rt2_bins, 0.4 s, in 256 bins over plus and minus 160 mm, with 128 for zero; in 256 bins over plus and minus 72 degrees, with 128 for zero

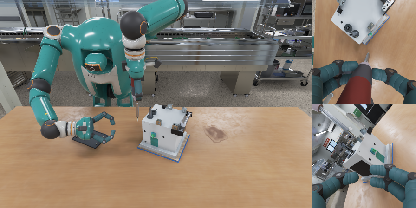R 506 153 141, -22 97 -14, 67 5 -74, 17, tips 0 -17 130, 12 17 131, -12 17 131. L 519 253 303, -15 -3 -99, 97 21 -15, 21, tips 0 19 129, 12 -17 130, -12 -21 130. Base. Camera 1057 322 607, -84 0 -54, 0 100 0

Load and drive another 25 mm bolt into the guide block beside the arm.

0 105 69 103 77 100 145 255 128 134 125 128 123 126 128 123 126 130 194 132 127 128 147 243 128 128 128 128 128 128 128 128 128 128 128 128
